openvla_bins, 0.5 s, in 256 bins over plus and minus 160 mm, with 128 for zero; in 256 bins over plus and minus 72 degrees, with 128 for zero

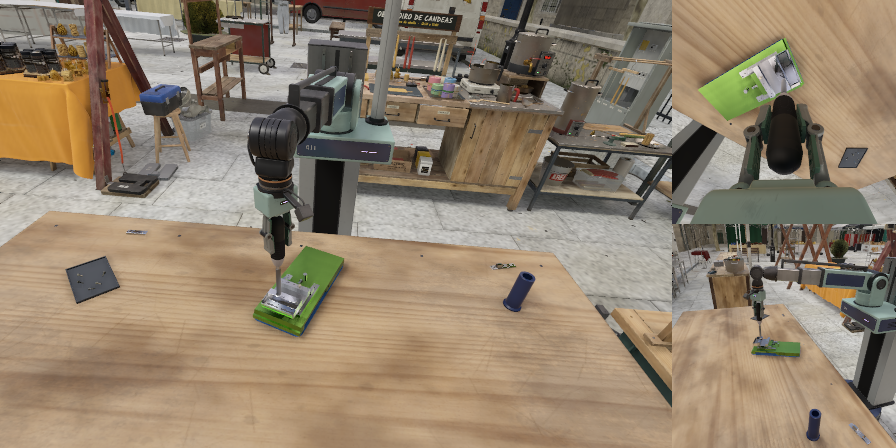R -124 38 726, -6 83 56, -72 34 -60, 32. Base. Camera 686, 8 -82 -57

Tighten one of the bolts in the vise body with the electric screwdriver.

124 127 129 128 128 128 0 128 128 128
